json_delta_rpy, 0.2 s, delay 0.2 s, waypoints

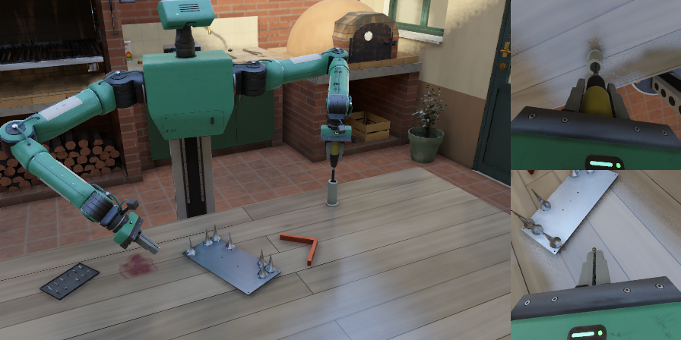R 597 -189 864, 18 69 -70, 97 -26 0, 2. L 313 508 965, 0 -1 -100, -38 -92 1, 34. Base. Camera 1768 -148 1637, -88 21 -42, 24 97 -2

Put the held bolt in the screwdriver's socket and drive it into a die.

{"right": {"position": {"x": 0.1, "y": -0.1, "z": -0.4}, "rotation": {"roll": 0.0, "pitch": 0.1, "yaw": 0.3}, "grip": 0.00}, "left": {"position": {"x": 6.4, "y": -11.6, "z": 36.8}, "rotation": {"roll": 0.3, "pitch": 0.1, "yaw": 0.5}, "grip": 0.00}, "base": {"forward": -0.1, "left": 0.6, "turn_left": 0.0}}
